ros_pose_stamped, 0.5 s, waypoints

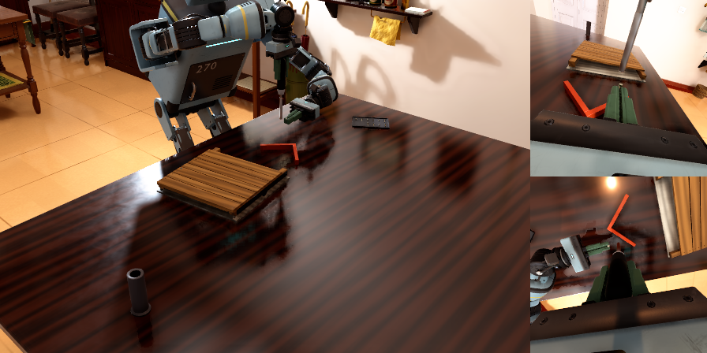R 523 0 285, 0 0 -100, 17 -99 0, 30. L 514 43 97, 17 -97 -15, -98 -18 3, 2. Base. Camera 1921 -1150 920, -69 53 -50, 61 79 0
right_pose: {position: {x: 0.5228, y: 0.0002, z: 0.2848}, orientation: {x: 0.996, y: 0.086, z: 0.002, w: 0.002}}
right_gripper: {position: 0.0295}
left_pose: {position: {x: 0.5140, y: 0.0431, z: 0.0971}, orientation: {x: 0.588, y: -0.478, z: 0.491, w: 0.428}}
left_gripper: {position: 0.0018}
base: {forward: 0.0000, left: 0.0000, turn_left: 0.000}

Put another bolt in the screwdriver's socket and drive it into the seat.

right_pose: {position: {x: 0.5226, y: 0.0001, z: 0.2856}, orientation: {x: 0.996, y: 0.086, z: 0.002, w: 0.002}}
right_gripper: {position: 0.0000}
left_pose: {position: {x: 0.5171, y: 0.0202, z: 0.0989}, orientation: {x: 0.580, y: -0.486, z: 0.501, w: 0.420}}
left_gripper: {position: 0.0028}
base: {forward: 0.0000, left: 0.0001, turn_left: 0.000}
